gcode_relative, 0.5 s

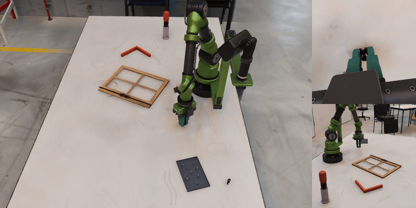R 131 294 35, 0 0 -100, 82 57 0, 14. Camera 219 1229 1043, 3 -72 -69, -100 -4 -1

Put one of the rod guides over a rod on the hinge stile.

G91 G1 X57.2 Y-33.6 Z59.5 A0.3 B-0.1 C-22.4 S9.9
